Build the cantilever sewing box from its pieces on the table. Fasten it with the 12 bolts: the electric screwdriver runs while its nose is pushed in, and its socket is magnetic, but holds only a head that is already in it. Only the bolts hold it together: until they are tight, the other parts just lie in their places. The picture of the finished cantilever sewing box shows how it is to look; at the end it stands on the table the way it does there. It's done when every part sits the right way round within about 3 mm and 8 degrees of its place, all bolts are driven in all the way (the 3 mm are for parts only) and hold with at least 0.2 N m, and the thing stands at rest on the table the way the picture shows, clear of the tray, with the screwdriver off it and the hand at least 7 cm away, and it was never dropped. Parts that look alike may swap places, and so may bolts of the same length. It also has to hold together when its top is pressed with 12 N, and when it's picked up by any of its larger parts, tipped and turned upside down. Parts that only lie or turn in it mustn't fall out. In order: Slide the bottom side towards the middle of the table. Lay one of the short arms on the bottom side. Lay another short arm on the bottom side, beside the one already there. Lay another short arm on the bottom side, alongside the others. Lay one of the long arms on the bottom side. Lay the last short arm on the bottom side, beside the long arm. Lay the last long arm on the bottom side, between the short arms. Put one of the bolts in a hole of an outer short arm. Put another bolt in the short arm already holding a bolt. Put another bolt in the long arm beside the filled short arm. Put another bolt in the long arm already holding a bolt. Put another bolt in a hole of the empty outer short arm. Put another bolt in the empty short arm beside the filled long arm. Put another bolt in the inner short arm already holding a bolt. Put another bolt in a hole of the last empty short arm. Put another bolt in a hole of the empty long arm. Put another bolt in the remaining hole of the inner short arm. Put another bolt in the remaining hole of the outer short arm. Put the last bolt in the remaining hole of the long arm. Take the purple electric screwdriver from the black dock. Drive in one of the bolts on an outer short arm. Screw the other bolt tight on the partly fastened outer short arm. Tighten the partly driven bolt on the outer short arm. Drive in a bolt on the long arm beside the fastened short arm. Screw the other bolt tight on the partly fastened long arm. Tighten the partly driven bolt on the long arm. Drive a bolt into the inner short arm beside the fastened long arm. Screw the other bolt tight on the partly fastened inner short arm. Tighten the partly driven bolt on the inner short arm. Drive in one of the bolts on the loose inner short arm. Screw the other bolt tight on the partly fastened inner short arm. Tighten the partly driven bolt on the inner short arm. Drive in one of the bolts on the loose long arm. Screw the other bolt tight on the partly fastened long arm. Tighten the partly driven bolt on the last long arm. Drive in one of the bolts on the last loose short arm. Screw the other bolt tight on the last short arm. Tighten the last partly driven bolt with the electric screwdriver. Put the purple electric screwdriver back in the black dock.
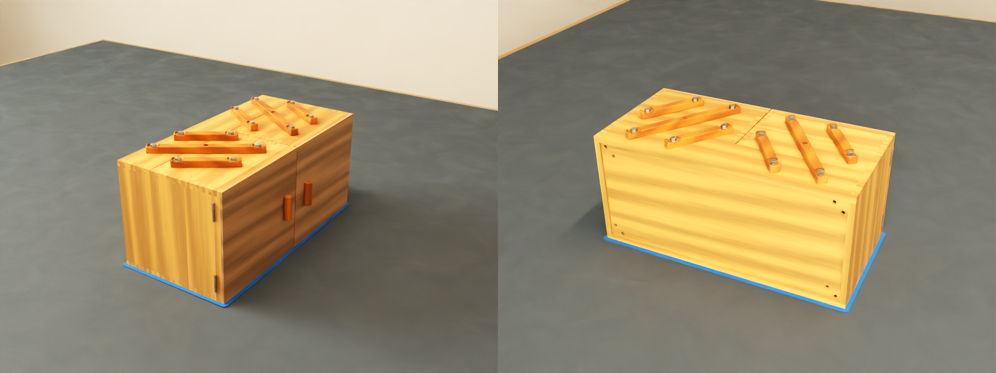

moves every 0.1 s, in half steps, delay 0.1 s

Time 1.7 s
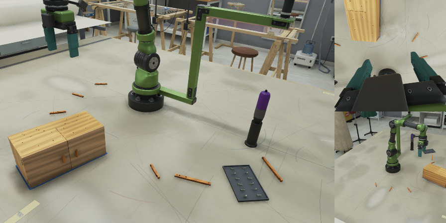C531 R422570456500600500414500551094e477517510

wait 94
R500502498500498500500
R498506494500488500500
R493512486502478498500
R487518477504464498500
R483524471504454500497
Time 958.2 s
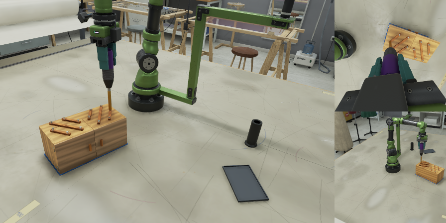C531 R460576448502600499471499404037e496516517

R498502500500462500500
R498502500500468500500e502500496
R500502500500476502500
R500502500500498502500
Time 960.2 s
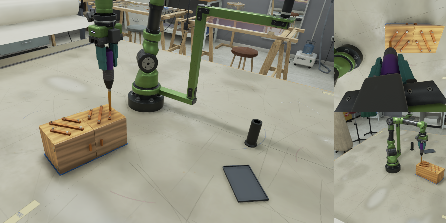C531 R460577448501600499441500419037e497516516

hold
hold
hold
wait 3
R500500500
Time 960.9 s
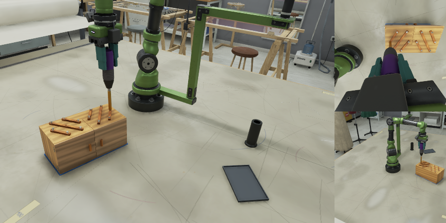C531 R460577448501600499441500419037e497516517

hold
R500500498
R500502498
hold
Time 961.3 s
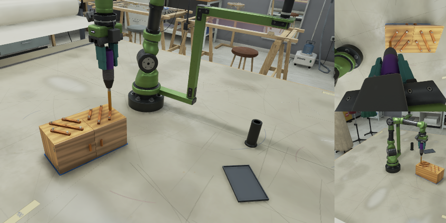C531 R460576448501600499441500419037e496516516

R502504500
R500504500
hold
R500504500498500498500
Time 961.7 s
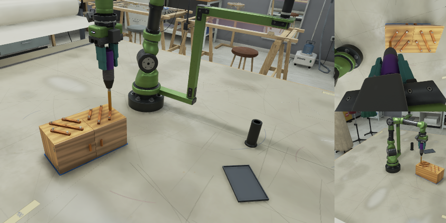C531 R460577448501600499441500419037e496516516

hold
hold
hold
hold
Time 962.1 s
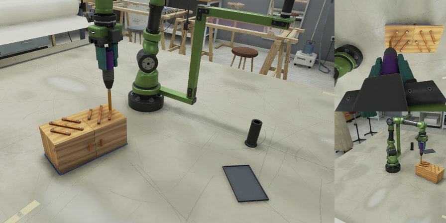C531 R460577448501600499441500419037e497516517

hold
hold
hold
R500504500
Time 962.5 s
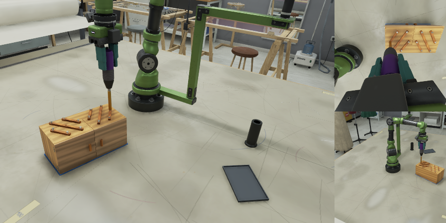C531 R460577448501600499441500419037e497516517

R500506500
R500508498
R502508498
R500508500
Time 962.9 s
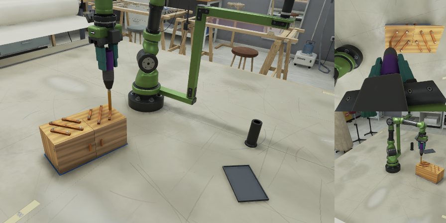C531 R460577448502600499441500419037e496516516

R500508500
R500508500
hold
hold
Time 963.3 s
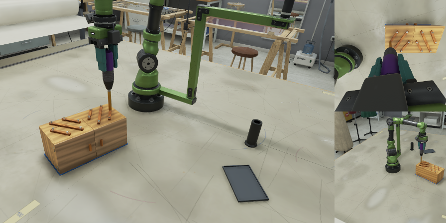C531 R460578448502600499441500419037e496516516

hold
R502508500
hold
hold
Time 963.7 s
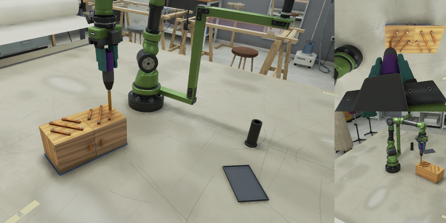C531 R460578448502600499441500419037e496516517

R502508500
hold
R502510500
hold
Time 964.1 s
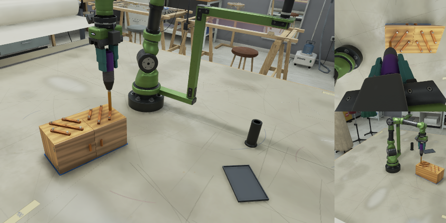C531 R460578448501600498441500419037e497516517

hold
R500508500
hold
hold
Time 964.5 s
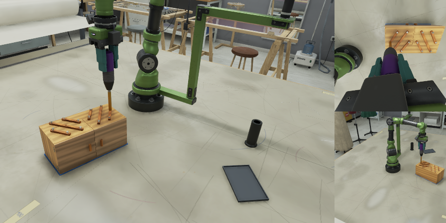C531 R460578448501600498441500419037e497516517

R500508500
R500510500
R502510500
hold
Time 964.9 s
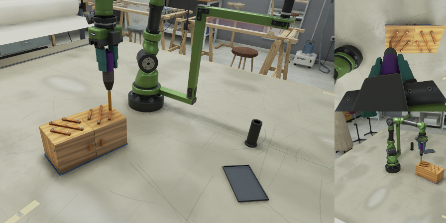C531 R460578448502600498441500419037e496516517

hold
hold
R502512500
hold
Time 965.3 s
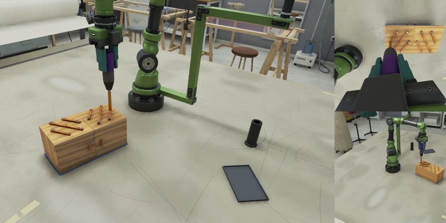C531 R460578448501600499441500419037e497516517

R500514500
hold
R502514500
hold
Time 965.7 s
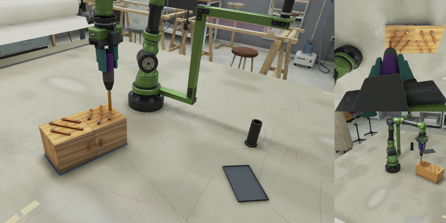C531 R460578448502600499441500419037e496516517

R502516500
R500516500
hold
R500518500
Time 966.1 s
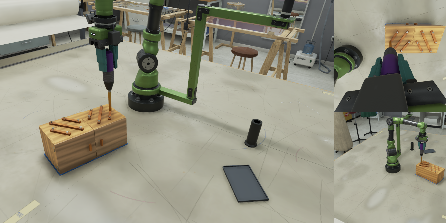C531 R460578448501600499441500419037e496516517

hold
hold
hold
hold
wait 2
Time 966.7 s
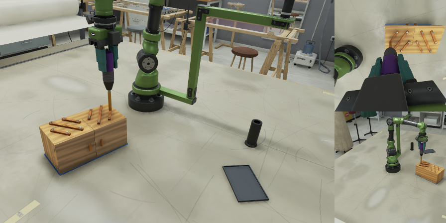C531 R460578448502600499441500419037e496516516

hold
hold
hold
hold
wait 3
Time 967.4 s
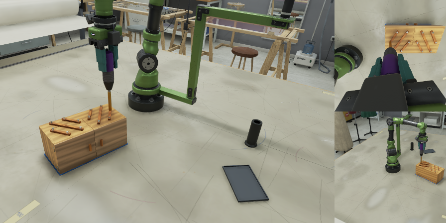C531 R460578448502600499441500419037e496516516

hold
hold
hold
hold
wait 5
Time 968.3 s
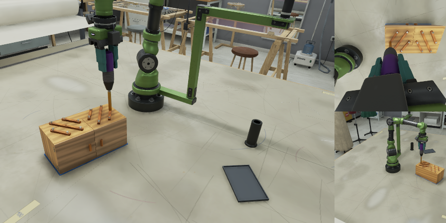C531 R460578448502600499441500419037e496516516

hold
hold
hold
hold
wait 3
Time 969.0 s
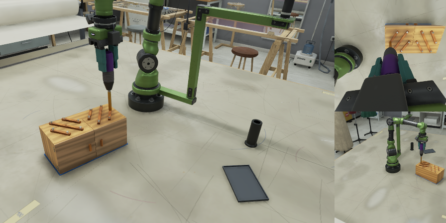C531 R460578448502600499441500419037e496516516

hold
hold
hold
hold
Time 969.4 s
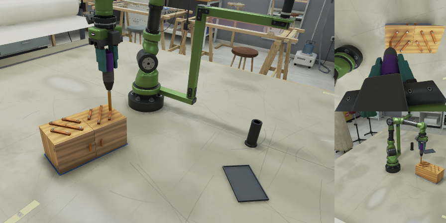C531 R460578448502600499441500419037e496516516

hold
hold
hold
hold
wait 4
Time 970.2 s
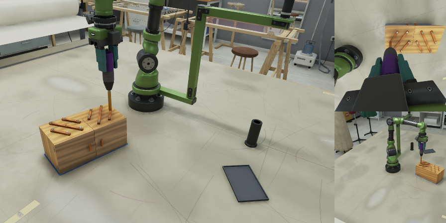C531 R460578448502600499441500419037e496516516

hold
R500514500
R500502500
R502490500
R504478498e510502497
R508474496
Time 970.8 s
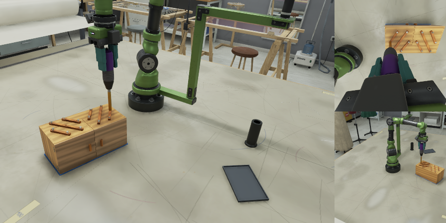C531 R460577448502600499441500419037e496516517

R515478489
R517488489
hold
hold
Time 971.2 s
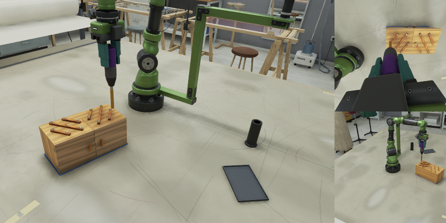C531 R462574446502600498441500419037e497516516

hold
hold
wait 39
R502498496
R504500492
